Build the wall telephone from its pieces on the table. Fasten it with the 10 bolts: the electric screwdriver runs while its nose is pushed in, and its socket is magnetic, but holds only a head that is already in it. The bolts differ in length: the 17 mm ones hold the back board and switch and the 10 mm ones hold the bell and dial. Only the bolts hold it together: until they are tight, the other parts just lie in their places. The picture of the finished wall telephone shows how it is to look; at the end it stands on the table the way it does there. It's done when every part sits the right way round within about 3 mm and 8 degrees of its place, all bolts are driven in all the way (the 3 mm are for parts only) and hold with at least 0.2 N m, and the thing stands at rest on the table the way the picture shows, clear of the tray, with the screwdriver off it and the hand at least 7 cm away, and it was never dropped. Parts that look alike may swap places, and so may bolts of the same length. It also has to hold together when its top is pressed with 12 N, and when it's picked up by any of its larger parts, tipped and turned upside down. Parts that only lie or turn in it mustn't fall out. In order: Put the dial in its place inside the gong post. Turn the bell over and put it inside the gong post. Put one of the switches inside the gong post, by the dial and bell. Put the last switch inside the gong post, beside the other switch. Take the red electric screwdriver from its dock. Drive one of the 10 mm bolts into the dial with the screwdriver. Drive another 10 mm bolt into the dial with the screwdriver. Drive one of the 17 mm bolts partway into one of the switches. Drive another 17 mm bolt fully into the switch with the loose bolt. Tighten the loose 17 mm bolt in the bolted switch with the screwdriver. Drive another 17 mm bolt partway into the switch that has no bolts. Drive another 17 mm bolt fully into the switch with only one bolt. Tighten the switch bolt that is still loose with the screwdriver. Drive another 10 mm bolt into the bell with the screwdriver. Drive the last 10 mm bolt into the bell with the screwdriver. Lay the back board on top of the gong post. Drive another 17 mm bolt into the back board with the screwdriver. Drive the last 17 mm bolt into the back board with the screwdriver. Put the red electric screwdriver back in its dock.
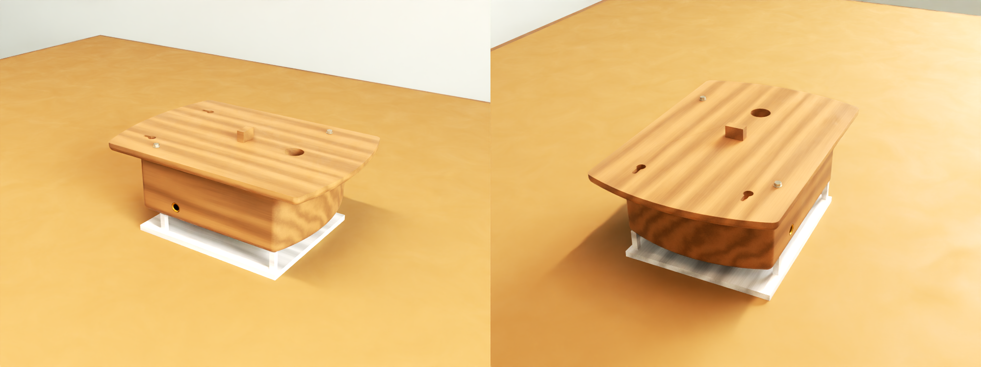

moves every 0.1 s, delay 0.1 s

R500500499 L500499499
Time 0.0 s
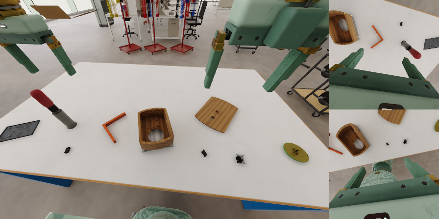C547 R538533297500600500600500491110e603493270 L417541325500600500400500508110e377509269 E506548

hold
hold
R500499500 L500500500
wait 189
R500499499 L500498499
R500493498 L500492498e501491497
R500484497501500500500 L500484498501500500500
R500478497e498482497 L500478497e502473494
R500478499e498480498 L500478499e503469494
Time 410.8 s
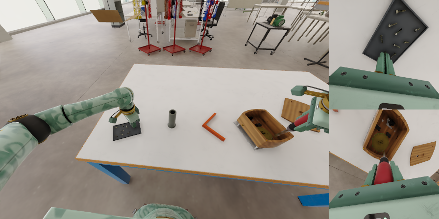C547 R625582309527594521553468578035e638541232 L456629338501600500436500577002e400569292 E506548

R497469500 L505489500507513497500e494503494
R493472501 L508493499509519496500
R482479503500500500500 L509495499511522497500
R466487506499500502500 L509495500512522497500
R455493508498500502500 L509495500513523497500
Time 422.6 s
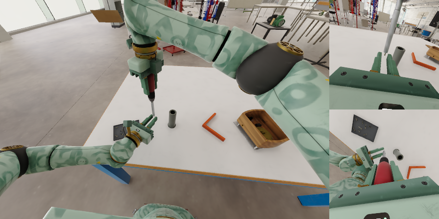C547 R487564334501600500557500582035e547524299 L488605334549511586587500451016e391583274 E506548

R500493499
R500495499
hold
hold
R501498499
hold
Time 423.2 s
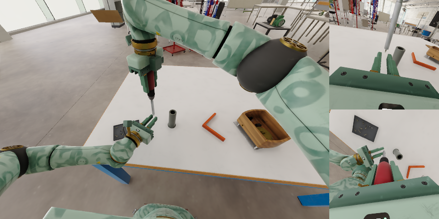C547 R487562334501600500557500582035e547523298 L488605334549511586587500451016e391583274 E506548

hold
hold
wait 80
R501496499 L498499497
R506492499 L494499490498500499500
R516490498 L490500487493499495497
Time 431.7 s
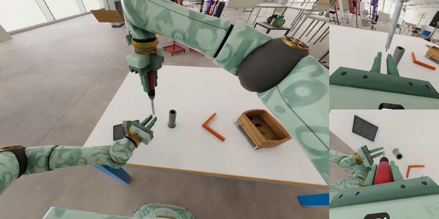C547 R487561334501600500557500582035e547523298 L487605333549511586587499451016e391582273 E506548

R531494498 L490503492485497489508
R543500498 L490507497478495485497
R548503498e548508501 L490508500474493483500
R548503497 L490508501473492482500
R548503496 L490508501473490482500e495492500
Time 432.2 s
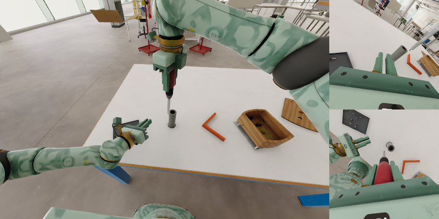C547 R510560333501600500557499582035e571523299 L480608330547533582585456469009e384579269 E506548

R548501496 L490507500473488483500
R548502496500500500500 L490508500473486483500
R548503497 L490509500474485484500
R548503498e538509486 L489509501474484485503
R548502497 L489508500475482486503
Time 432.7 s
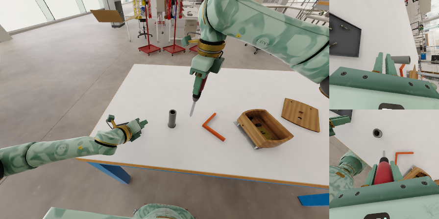C547 R536562332500600501557499582035e594527293 L475613331541557571566428521011e383576270 E506548

R548502497 L489507500475480487497
R548502497 L490507499476479487497e503495505
R548503497 L489508499476478488503
R548503497e527510479 L489507500477477490500
R548503497 L489507499478476491500
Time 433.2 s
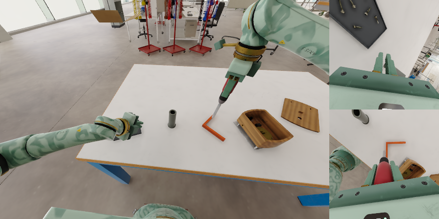C547 R560565331501600500557499582035e609530284 L469618332532576556533435569008e384575272 E506548

R548502497 L489507499478475492500
R548502497 L488507499479474493500
R547502497 L489506500480473494500
R547502497 L489507499480472496500
R547502497 L488506499481471498500
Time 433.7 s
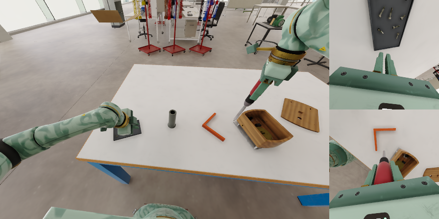C547 R589567330500600500557500582035e623535270 L462622331520592534477471593008e388575277 E506548

R547502497 L488506499482471499500
R545502497 L488506499483470500500
R541502497 L488505499484469501500
R534501497 L488505499486470503500
R525500498 L489505499487471504500
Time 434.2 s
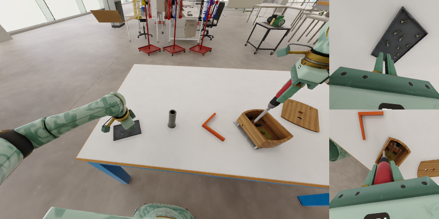C547 R611569329500600500557500582035e628537263 L456625331508599513432496574008e391574282 E506548

R517499499 L491504498489476504500
R509499499 L494502499493484503500
R504499499 L497501499497492502500
R501498499
hold
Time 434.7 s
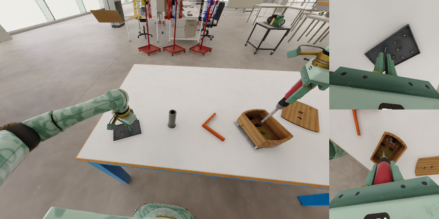C547 R618569329501600500557499582035e629538261 L453627331501600500413500549008e395571287 E506548

L500499500500500500500
hold
hold
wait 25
R499501499
R499510499
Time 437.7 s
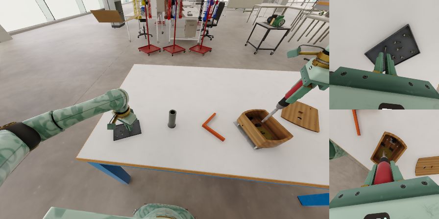C547 R618569329501600500557499582035e629538261 L453627331500600500413500549008e395571287 E506548

R499519498
R499524498
R499524499
R499519499
R500512499
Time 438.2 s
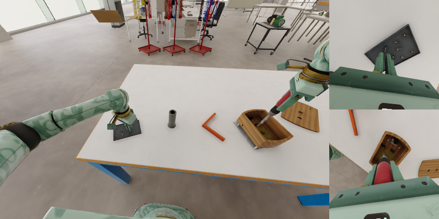C547 R617581329501600500557499582035e630543259 L453627331501600500413500549008e395571287 E506548

R500506499
R500503499
hold
hold
hold
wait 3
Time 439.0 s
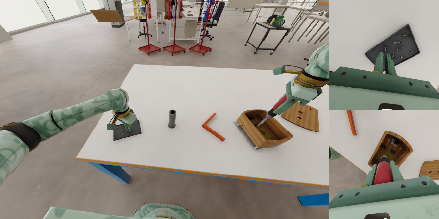C547 R617584329501600500557499582035e630546259 L453627331500600500413500549008e395571287 E506548

hold
R499499500
R499500500
R500500499
R500500499
hold
R500500500
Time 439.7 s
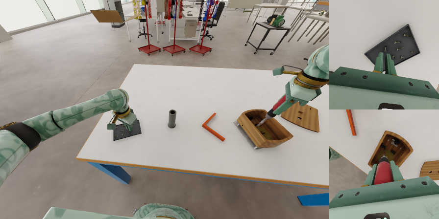C547 R617585329501600500557499582035e630546259 L453627331500600500413500549008e395571287 E506548

R500500500
R500500499
hold
hold
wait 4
R500499500
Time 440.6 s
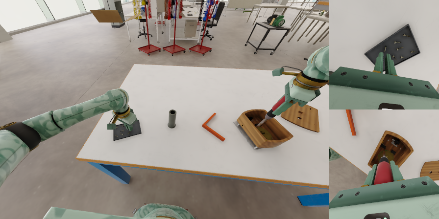C547 R617586329501600500557499582035e630546258 L453627331500600500413500549008e395571287 E506548

R500501500
R500504499
R499504499500500499500
R500505500
hold
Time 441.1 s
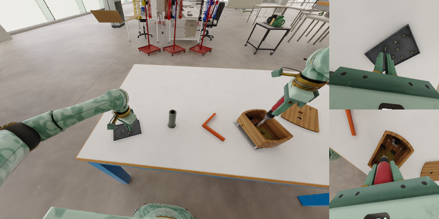C547 R617587329501600500557499582035e630547259 L453627331501600500413500549008e395571287 E506548

hold
R500503499
hold
hold
R501504500
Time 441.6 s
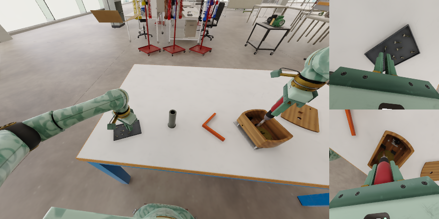C547 R617587329501600500557499582035e630547259 L453627331501600500413500549008e395571287 E506548

R501505500
hold
hold
hold
R500504499
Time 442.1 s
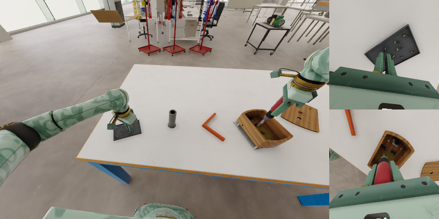C547 R617588329501600500557500582035e630547259 L453627331501600500413500549008e395571287 E506548

hold
R501505499
hold
R501504500
hold
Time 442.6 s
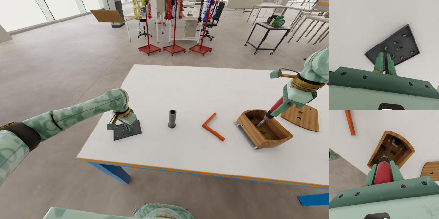C547 R617588329501600500557499582035e630547259 L453627331501600500413500549008e395571287 E506548

hold
R500505499
hold
L500500500
R501504500
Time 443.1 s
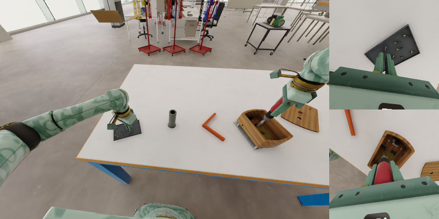C547 R617588329501600500557499582035e630547259 L453627331501600500413500549008e395571287 E506548

hold
R501505500
hold
hold
hold
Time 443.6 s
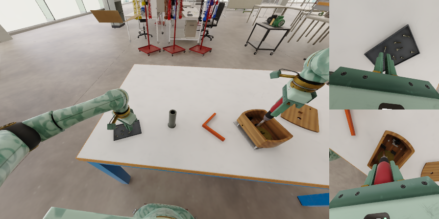C547 R618588329501600500557500582035e630547259 L453627331501600500413500549008e395571287 E506548

hold
hold
R500504499
hold
hold
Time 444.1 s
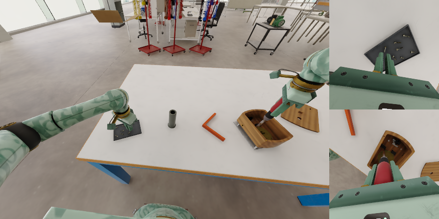C547 R617588329501600500557499582035e630547259 L453627331501600500413500549008e395571287 E506548

R501505500
hold
hold
hold
hold
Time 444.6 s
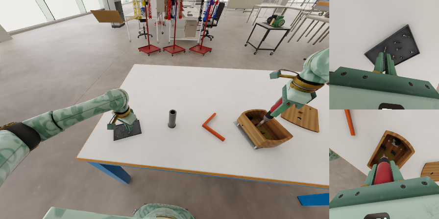C547 R618588329501600500557499582035e630548259 L453627331501600500413500549008e395571287 E506548

hold
R500505499
hold
hold
hold
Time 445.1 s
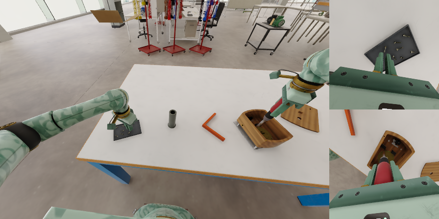C547 R617589329501600500557499582035e630548259 L453627331501600500413500549008e395571287 E506548

hold
hold
hold
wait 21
L500501499
L500502499
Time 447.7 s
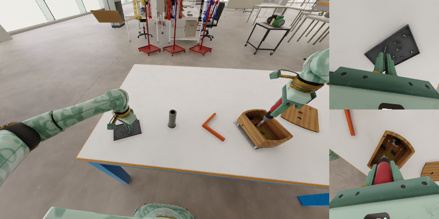C547 R617589329501600500557499582035e630548259 L453627331501600500413500549008e395571287 E506548

L499503498
L499504498
L500504498500499500500
L500504499
L499504499
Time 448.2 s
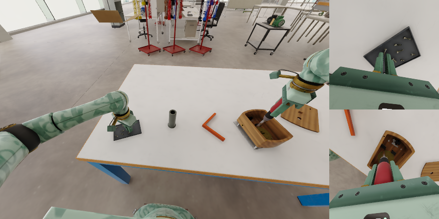C547 R617589329501600500557499582035e630548259 L452630330501600500412500548008e395572286 E506548

L499505499
L500505499
L500505499
L500504500
L500503500
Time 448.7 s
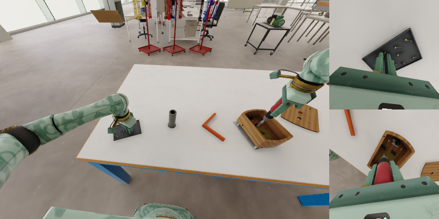C547 R617589329501600500557499582035e630548259 L452632329501600500412500548008e394573285 E506548

L501502500
hold
hold
L500500500500500500497
hold
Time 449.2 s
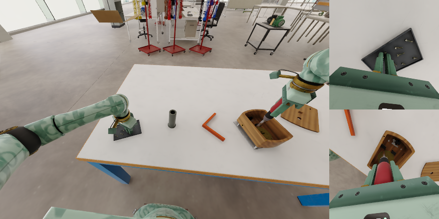C547 R617589329501600500557499582035e630548259 L452633329501600500412500548004e395574285 E506548

hold
hold
hold
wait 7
R503503500499500502500
R505501500499500504500
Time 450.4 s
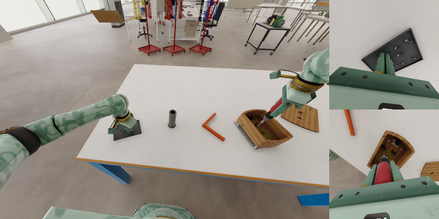C547 R618589329501600500557499582035e630548259 L452633329501600500412501548002e395574285 E506548

R509500500499500507500
R513500501499500509500
R516502501499500511500
R517503501499501512500
R515504501499501511500
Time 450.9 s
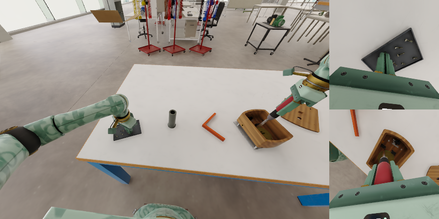C547 R624588329483598498556511582035e630547259 L452633329501600500412501548002e394574285 E506548

R513504501499500509500
R511503501499500507500
R508502500499500505500
R505500500500500502500
R502498499
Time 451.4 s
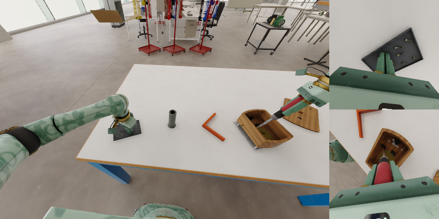C547 R630589330467594496554523581035e627548263 L452633329501600500412500548002e394574285 E506548

R501495499500500499500
R501493499
R500493500
hold
hold
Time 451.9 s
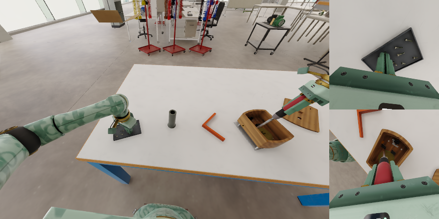C547 R630588330468595496554522581035e627547263 L452633329501600500412500548002e394574285 E506548

hold
hold
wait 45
R500493499 L500496500
R500482499 L500488500
R500473499 L501484500501504499500
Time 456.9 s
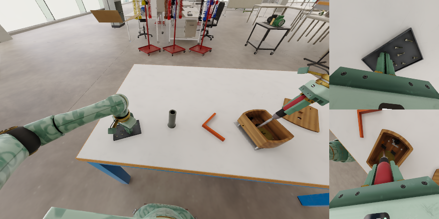C547 R630587330467594496554522581035e627546263 L452632329501600500412500548002e394573285 E506548

R499467500 L503486500504510498500
R496468500 L506489501507516497500
R491472500 L509492502510521496500
R480479500500500499500 L510494501512524497500
R464487500500500498500 L510494501513526498500
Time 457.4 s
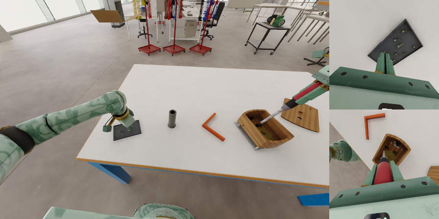C547 R629572330468595496554522581035e627539265 L454626330506599509425498567002e392572284 E506548

R453492501500500497500 L510495502513526498500
R450494501500500497500 L510495502514525499500
R449494501501499498500 L511494502515525500500
R448493501501499498500 L511494501516525502500
R448493501500500497500 L510494501517524503500
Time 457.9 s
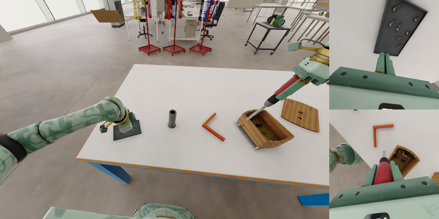C547 R605567331473596497555518582035e627538264 L461623331517594529465478591002e389575279 E506548

R449494501500500497500 L510494501517524503500
R449494502500500497500 L510494502517523504500
R450493502500500497500 L510494502518522506500
R450493501501500497500 L510494501518522506500
R449494501501500497500 L511493501519521507500
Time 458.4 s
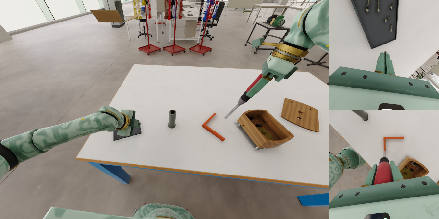C547 R577564332480598497556514582035e621535273 L466620333527583548510448585002e386576274 E506548

R449494501501500498500 L511493501520520508500
R450494501500500497500 L510493501520520509500
R450493502500500497500 L510493501520519510500
R449493502501500497500e466492524 L510493501521517510500
R449494502501500497500 L510493501521516511500
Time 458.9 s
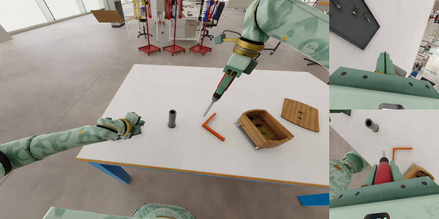C547 R549562332486599497557510582035e606529286 L473616334536568564548428549002e385577272 E506548

R450493502501500497500 L510492500521516512500
R450492502501500497500 L510491500522515512500
R450493501501500498500 L510492500523513512500
R450494501501500497500 L510492500523512513500
R450494501501499497500 L510492500523511514500
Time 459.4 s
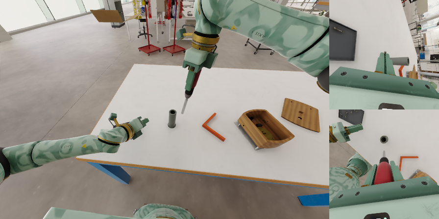C547 R518558333493600499558505582035e578520297 L479611334544546577575434497002e386579270 E506548

R449494501501500497500 L509492500523510515500
R450494501501500497500e446495503 L509492500523509515500
R456495501501500498500 L510492500524508515500
R465498502501500499500 L510492500524506515500
R476502501501500499500 L509492500523505515500
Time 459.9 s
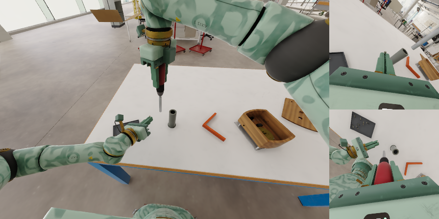C547 R494556333499600499558501582035e555517298 L484607334548525584586464462002e388581271 E506548

R488509500 L508493499520504513500
R497511500 L506495500516502510500
R501507500 L505496500510501506500e505499502
R501502499 L502498499504501503500
hold
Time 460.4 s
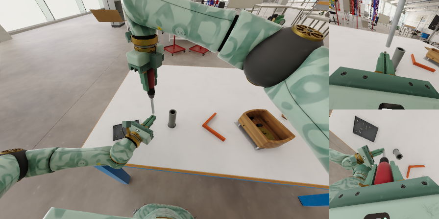C547 R487560334500600500558500582035e548519297 L487605334549508587587499451002e391584272 E506548

L500500499500500500500
L500500500
hold
hold
hold
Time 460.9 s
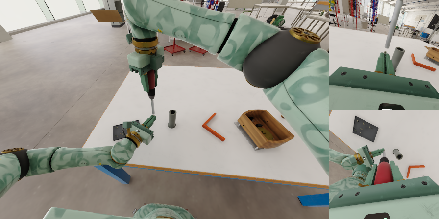C547 R487561334500600500558500582035e548520298 L488605334549507587587500450002e391584272 E506548

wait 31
R500499500
R500501500
R500503499
R500503499
R500502499
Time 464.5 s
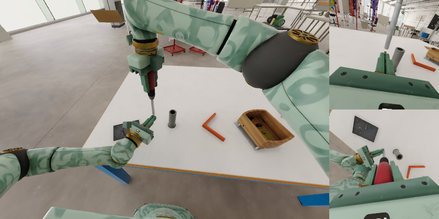C547 R487562334500600500558500582035e548521298 L488605334549507587587500451002e391584272 E506548

R500501500
R500500500
hold
hold
hold
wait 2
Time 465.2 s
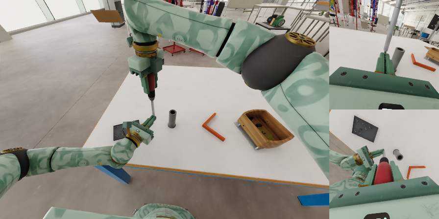C547 R487563334500600500558500582035e548521298 L488605334549507587587500451002e391584272 E506548

hold
R501499499
hold
R501500499
R500501499
R500502499
R500503499
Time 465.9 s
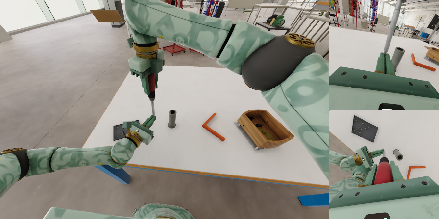C547 R487564334500600500558500582035e549522298 L488605334549507587587500451002e391584272 E506548

R500503499
R500504499
R501505499
R501505499
L501496500501500500496
